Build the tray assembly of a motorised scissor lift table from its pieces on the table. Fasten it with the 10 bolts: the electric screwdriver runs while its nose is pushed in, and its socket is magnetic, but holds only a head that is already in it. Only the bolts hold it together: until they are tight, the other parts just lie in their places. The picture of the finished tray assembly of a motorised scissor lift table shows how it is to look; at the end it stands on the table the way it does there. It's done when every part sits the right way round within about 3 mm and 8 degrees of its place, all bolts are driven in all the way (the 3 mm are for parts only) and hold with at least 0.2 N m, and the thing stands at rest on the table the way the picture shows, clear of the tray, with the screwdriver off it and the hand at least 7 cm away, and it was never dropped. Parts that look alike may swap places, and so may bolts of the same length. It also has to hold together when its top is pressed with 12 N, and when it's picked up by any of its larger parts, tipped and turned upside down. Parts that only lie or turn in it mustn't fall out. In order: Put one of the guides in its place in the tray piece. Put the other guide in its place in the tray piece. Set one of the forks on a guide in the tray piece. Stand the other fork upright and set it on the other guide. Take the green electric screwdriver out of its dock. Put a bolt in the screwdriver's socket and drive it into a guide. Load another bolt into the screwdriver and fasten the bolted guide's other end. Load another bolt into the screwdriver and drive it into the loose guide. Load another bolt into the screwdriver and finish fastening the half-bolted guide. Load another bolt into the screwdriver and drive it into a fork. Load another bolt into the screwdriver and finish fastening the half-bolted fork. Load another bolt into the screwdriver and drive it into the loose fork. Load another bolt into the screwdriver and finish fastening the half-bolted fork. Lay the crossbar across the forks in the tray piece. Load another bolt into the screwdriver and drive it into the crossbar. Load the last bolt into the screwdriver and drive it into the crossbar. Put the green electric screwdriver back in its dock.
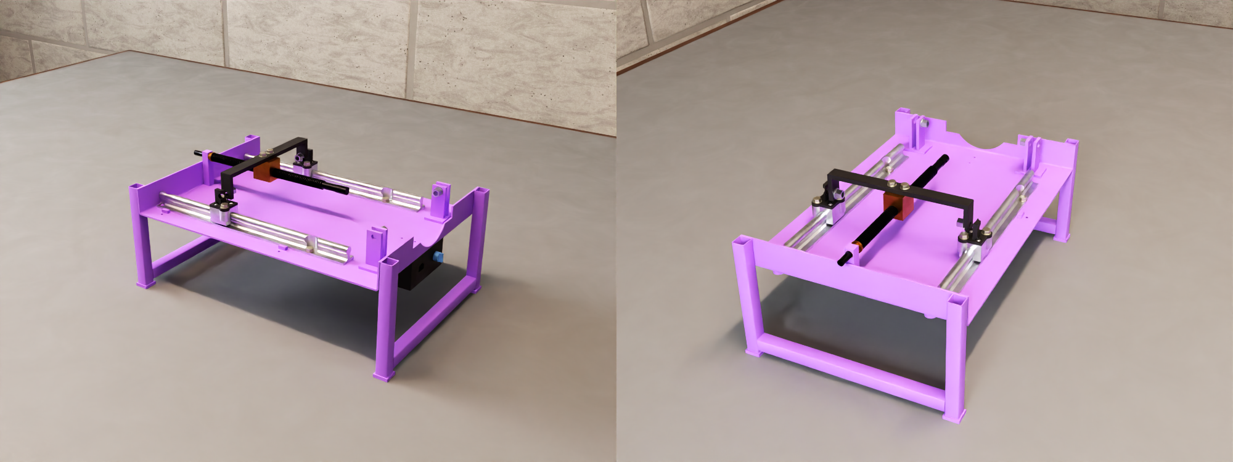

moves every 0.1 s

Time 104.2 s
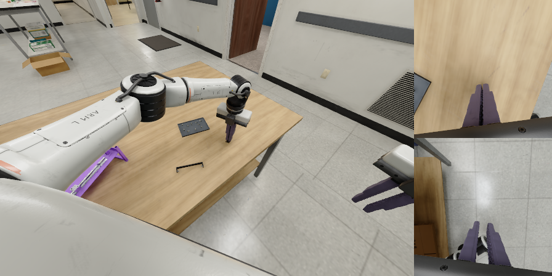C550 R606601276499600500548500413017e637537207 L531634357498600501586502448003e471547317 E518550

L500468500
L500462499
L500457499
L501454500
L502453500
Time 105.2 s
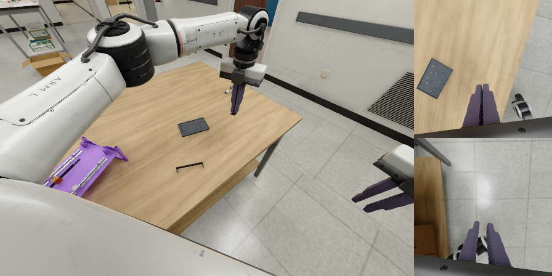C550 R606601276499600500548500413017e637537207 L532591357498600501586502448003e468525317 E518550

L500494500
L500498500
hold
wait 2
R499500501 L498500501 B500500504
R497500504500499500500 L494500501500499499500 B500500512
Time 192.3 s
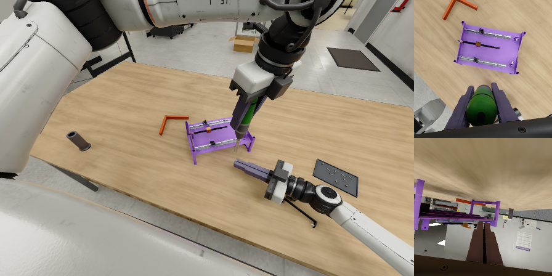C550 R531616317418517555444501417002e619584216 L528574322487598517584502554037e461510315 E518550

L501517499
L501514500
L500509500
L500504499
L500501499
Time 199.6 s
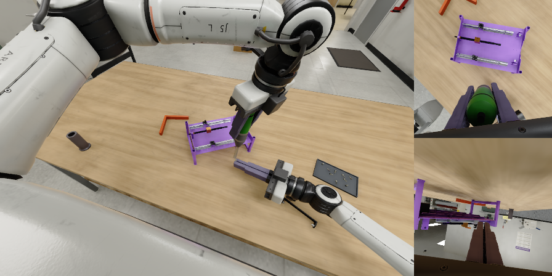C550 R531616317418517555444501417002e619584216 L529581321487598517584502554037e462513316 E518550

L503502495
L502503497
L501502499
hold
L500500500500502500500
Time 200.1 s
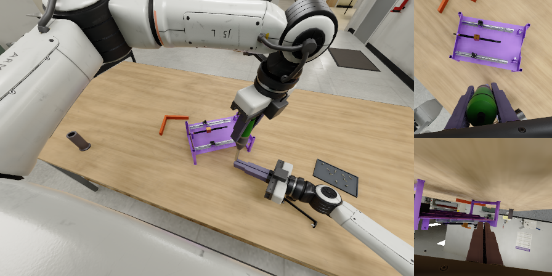C550 R531616317418517555444501417002e619584216 L529583319487598517584502554037e463514316 E518550

L501500500500507500500
R500499500 L501500500500514500500
L502499500500521500500
L502499500500525500500
L502499500499527500500
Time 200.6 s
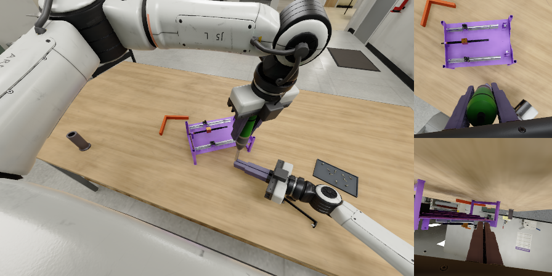C550 R531616317418517555444501417002e619584216 L530583319492598521597502526037e460515317 E518550

L501499501499527500500e488500502
L502499500500526500500
L502499499500526500500
L502500499500526500500
L502500499499526500500
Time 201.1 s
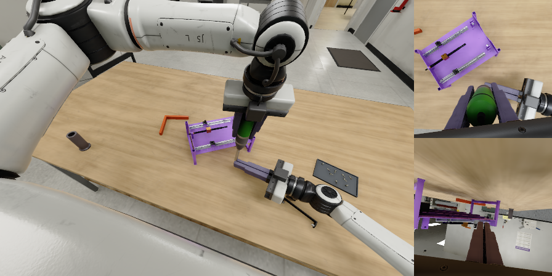C550 R531616317418517555444501417002e619584216 L531583319504598522597502475037e454516319 E518550

L502499499499526501500
L502498499500527501500
L502499498500527500500
L501499498499524500500
L501499499499518501500
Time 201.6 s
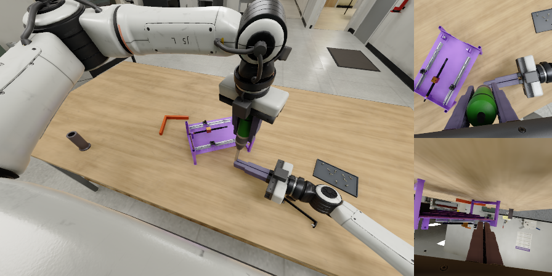C550 R531616317418517555444501417002e619584216 L532583319513598518576502435037e449519320 E518550

L501499499500512501500
hold
hold
hold
hold
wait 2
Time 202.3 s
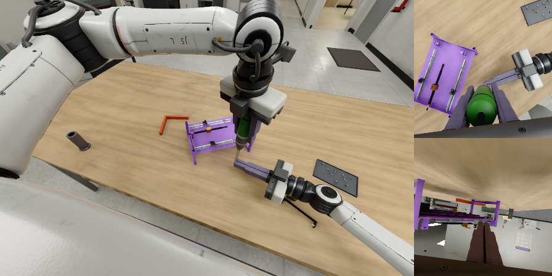C550 R531616317418517555444501417001e619584216 L533583319515598516565502424037e448520320 E518550

hold
hold
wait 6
L499499499500497500500
L499499500500492500500
L499498500500486501500
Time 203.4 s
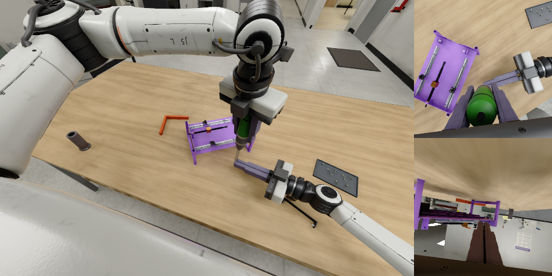C550 R531616317418517555444501417001e619584216 L533584319513598517571502430037e448520320 E518550

L498498501499479501500
L498499501500474500500
L498499501500473500500
L498498500500474500500e510491497
L497498500500474500500
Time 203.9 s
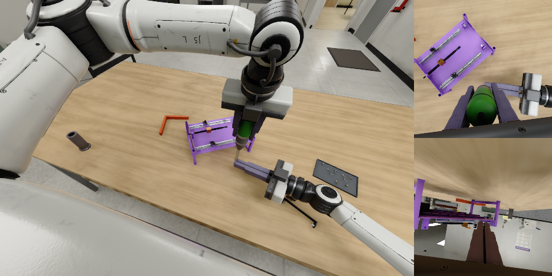C550 R531616317418517555444501417001e619584216 L532583319504598521596502472037e453517319 E518550

L497498500500474500500
L497499500499473500500
L498499500499473500500
L498499499500474500500
L497498498500474500500
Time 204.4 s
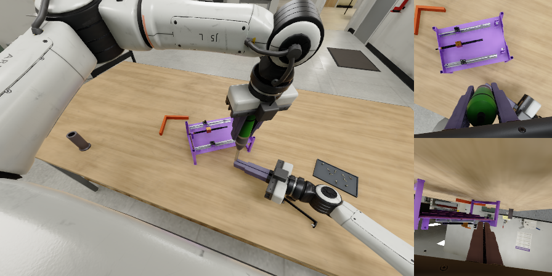C550 R531616317418517555444501417002e619584216 L530584320494598521598502517037e459515317 E518550

L497498498500474500500
L498498499499477500500
L499499499499482500500
L499499499500489500500
R500500500499500500500
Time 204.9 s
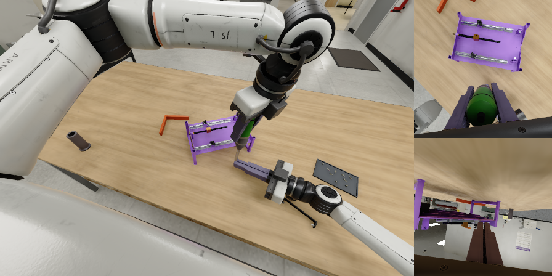C550 R531616317418517555444501417002e619584216 L529584319487598517585502553037e462514317 E518550

L500498499500499500500
L500498500
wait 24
R500500500500500500514
R500501500
hold
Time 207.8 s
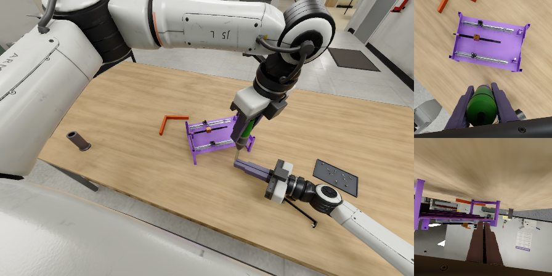C550 R531616317418517555444500417002e619584216 L529583320487598517584502554037e462514317 E518550

hold
hold
R501499498 L500497500
R504498496 L500495500
R511497494500500499500 L499489500
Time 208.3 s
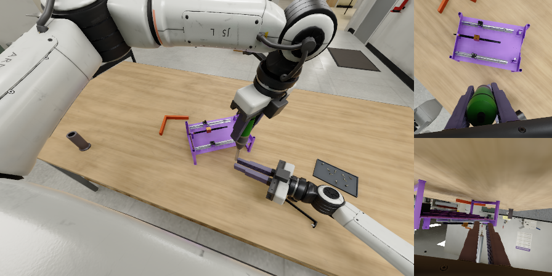C550 R532615316418517555444500417016e620583215 L529582319487598517584502554037e462514316 E518550

R519496494499500497500 L499482501500501500500
R528497496497499493500 L495478506500504500500
R536499499496499488500 L489478512500507500500
R542503503495498484500 L482481519500511500500
R546506507495496480496 L476485525500515500500
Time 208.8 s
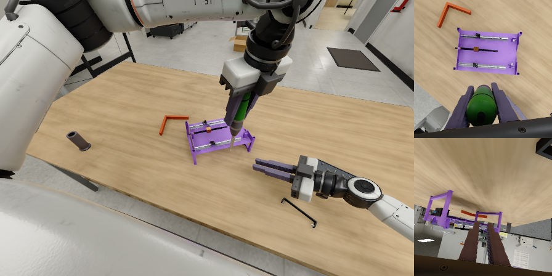C550 R551615315423538551447506415016e629570214 L523572326489598519591502541037e456510317 E518550

R549507510496495477500 L473488531500517500500
R551507511496494476500 L470490534500519500500
R551507510497491476500 L469492534500519501500e465502500
R551507508499488475500 L469493533500519501500
R550506507500486474500 L470492533500520500500
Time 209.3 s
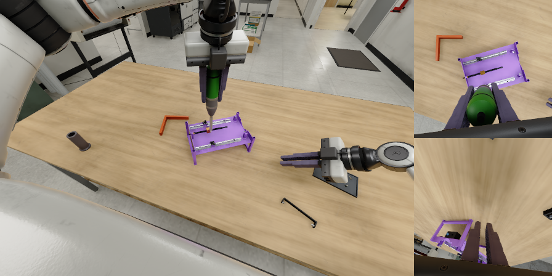C550 R579619320441572537469523408012e632556222 L507568345497598521600502506037e437512317 E518550

R549506508500483474500 L469493533500520500500
R547506508500480475500 L469493533501519500500
R547505508500478476500 L471494533501519500500
R546504507499475477500e491488529 L475499529500517500500
R544504507499473478500 L480507523500514501500e487507498
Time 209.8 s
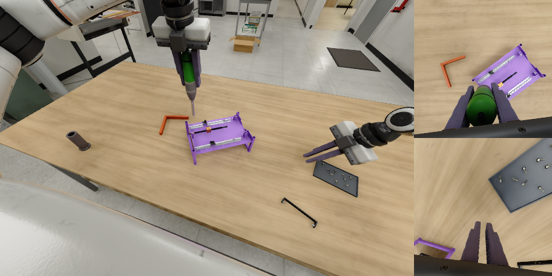C550 R605621324468593518521525405012e629550236 L491566362505598520596501472037e423516316 E518550

R543504507498471479500 L486516516500509501500
R542505507497470481500 L492523508501505500500
R537507506496471483500 L496527503
R531507505496474486500 L498526500500501500500
R523509504497480489500 L500520498
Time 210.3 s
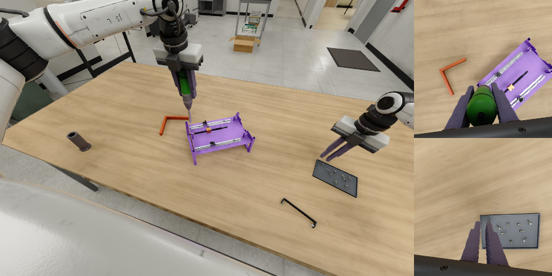C550 R626625327493600501570505429012e621547252 L488581365506598521593502464037e418523316 E518550

R516511503498487492500 L500514498
R509511502499493496500 L500507500
R503509501500497498500 L500503500
R500505500
R500502500
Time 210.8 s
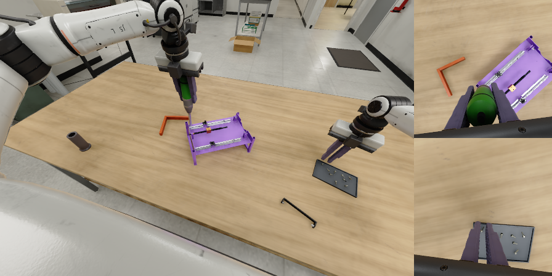C550 R629630327499600499577500436012e617549255 L488584365506598521593502465037e418525316 E518550

hold
hold
hold
L500498500
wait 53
R499501498 L500499500
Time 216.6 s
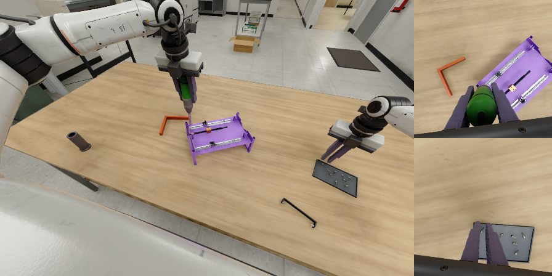C550 R629630327499600499576500436012e617549255 L488584366506598521593502465037e418525316 E518550

R497503496 L500500500
R495506493500501500500 L500501500
R493509492 L500501501
R495509494 L500501501
R496508497 L501501500
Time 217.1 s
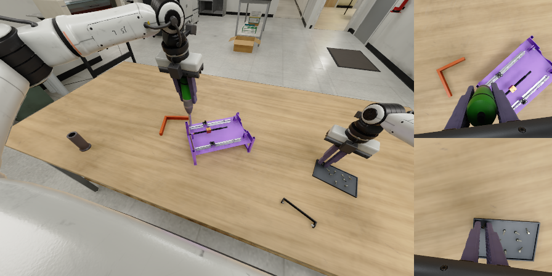C550 R627634324499600499576500435012e620550252 L488586366506598521593502465037e418526316 E518550

R498506499 L501502500
R500504499500500501488 L500503499
R500502500 L500502499
L500501500
hold
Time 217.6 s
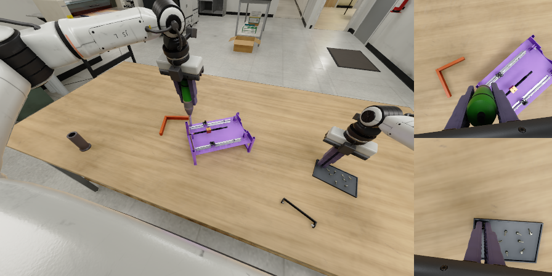C550 R626635324498600499576501435006e619551252 L488587366506598521594502465037e418526316 E518550

hold
L500499500
L499499500
R500498500
R500496499500499499500 L499500499
R498495496500495499500 L500500499
R496494492500489500500
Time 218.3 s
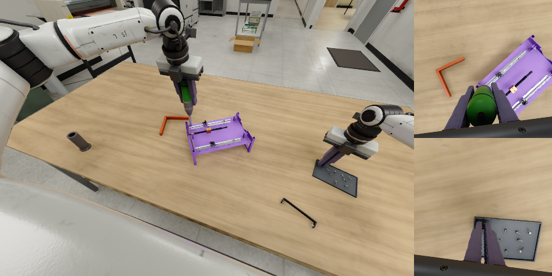C550 R626634324499600499578500438006e620551251 L488587366506598521594502465037e418527316 E518550

R494496487500480501500 L501500499
R491498484500473501500e512495485
R491501484500474500500 L501500499
R492503487499479500500 L501500500
R495505491499487500500
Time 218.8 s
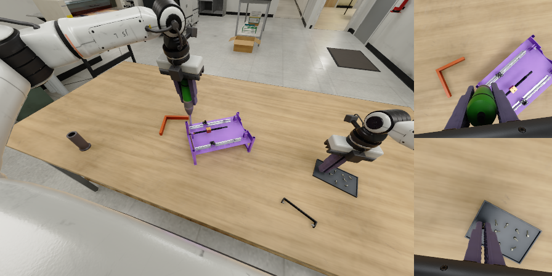C550 R622633317500600500596500472006e626549244 L488587366505598521593503465037e418526316 E518550

R498505495499494500500 L500500501
R499504498500498501500 L499500500
R499503500500499500514 L499501500
R500501500500500500507 L499501500
L499501499
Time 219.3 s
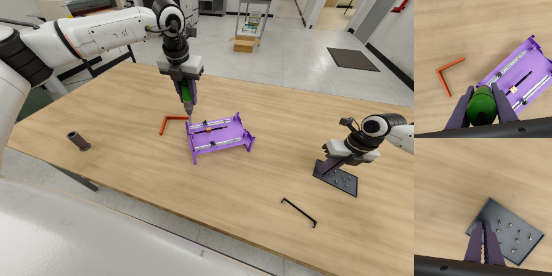C550 R621635315499600499598500481006e626550243 L488587366506598521593502464037e418526316 E518550

hold
L500502499
hold
L501501500
R500498501 L501501500
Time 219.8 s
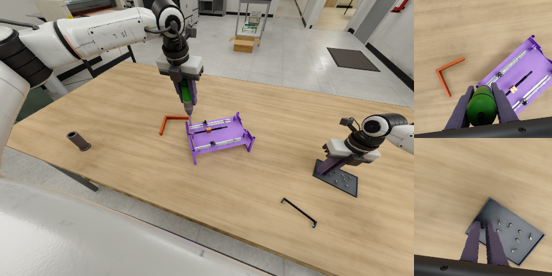C550 R621635315499600499598501481013e626550243 L488587366506598521594502465037e418527316 E518550

R501495501 L501501501
R501493501500503500500
R502491502500507500495 L500501500
R503491506500515500500 L499501500
R504493509500521500500
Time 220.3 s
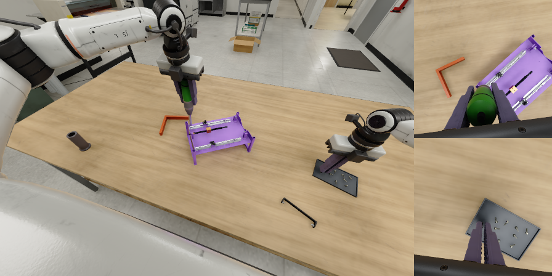C550 R622631316499600499595501469006e626548244 L488587366506598521593502464037e418527316 E518550

R504495508500519500500
R504496506500514500500
R502498504500508500500
hold
R500500500
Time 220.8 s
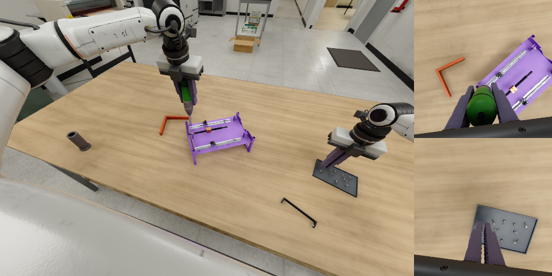C550 R623629319499600499586501449006e624548246 L488587366506598521593502465037e418527316 E518550

hold
hold
hold
hold
hold
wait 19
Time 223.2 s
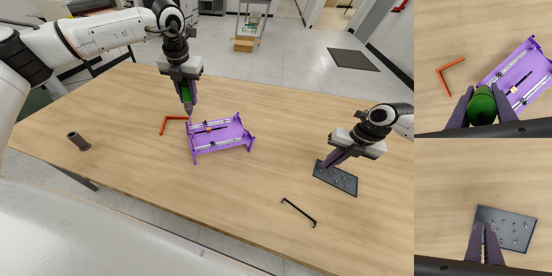C550 R624629319499600499586501449006e624548246 L488587366506598521593502465037e418527316 E518550

hold
hold
hold
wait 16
R500501500 L500502500
R499503500500499500500 L500503500
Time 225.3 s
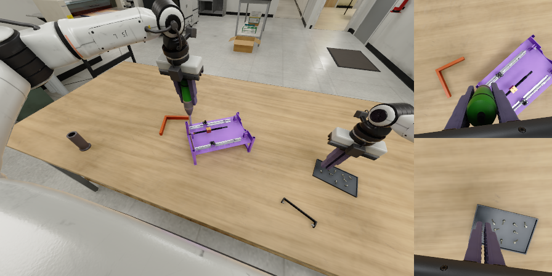C550 R624629319499600499586501449006e624548246 L488587366506598521593502465037e418527316 E518550

R499506499500498500500 L501505500
R498509498500497500500 L501506500
R498509498500497500500 L500506500
R499507499 L500506501
R500506500
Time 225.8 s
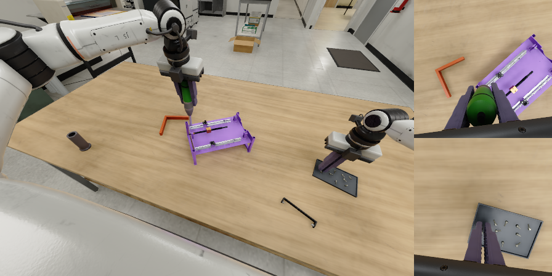C550 R623633318499600499588501452006e624550246 L488588366505598521593502465037e418527317 E518550

R500505501 L501506500
R500504501
R500502501500499500494
R500501500e500497501 L501505501
L500505501
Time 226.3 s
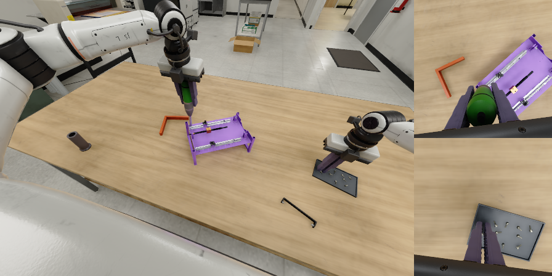C550 R623635318499600499588501453002e624551246 L488589366505598521593503465037e419527317 E518550

L500505501
L499505501
L499505500
hold
L500506500
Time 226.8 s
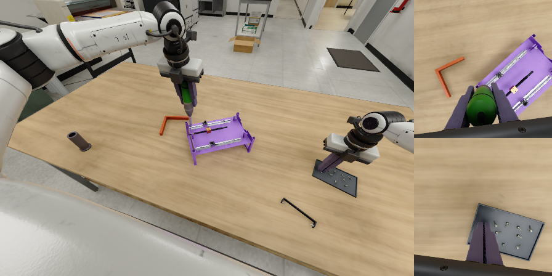C550 R623635318499600499588501453002e624550246 L488589366506598521594502465037e418527316 E518550

hold
hold
hold
L500506500
hold
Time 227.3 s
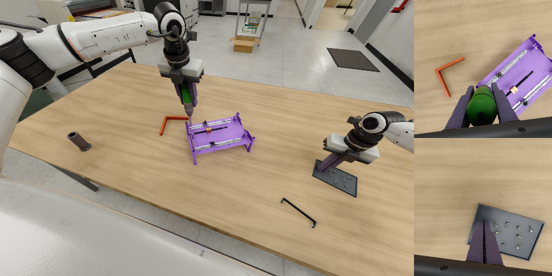C550 R623635318499600499588501453002e624550246 L488589366506598521594502465037e418527317 E518550

L500506500
hold
L500507500
hold
hold
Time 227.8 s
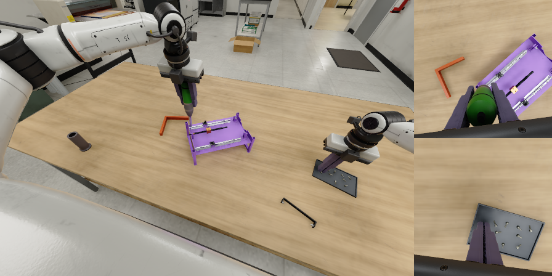C550 R623635318499600499588501453002e624550246 L488589366505598521594502465037e418528317 E518550

R500501501
hold
hold
hold
hold
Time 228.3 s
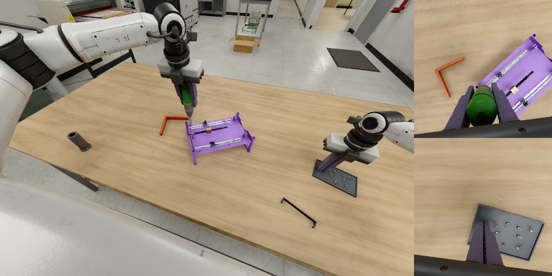C550 R623635318499600499588501453002e624550246 L488589366505598521594502465037e418528317 E518550

hold
hold
hold
hold
hold
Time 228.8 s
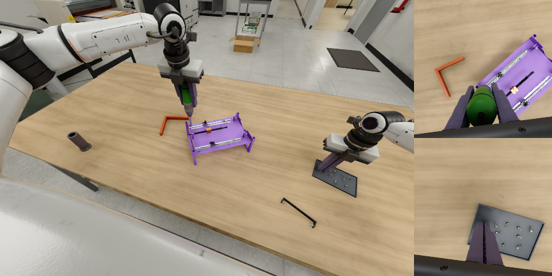C550 R623635318499600499588501453002e624550246 L488589366505598521594502466037e418528317 E518550

hold
hold
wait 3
L500503500
L500499500
L500497500
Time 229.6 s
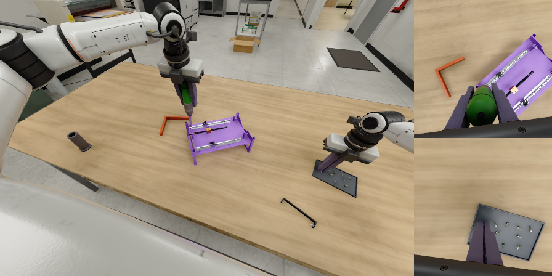C550 R623635318499600499588501453002e624550246 L488589366506598521594502465037e418527316 E518550

L501497500
hold
L501498500
L501500500
L501502500
L500504500
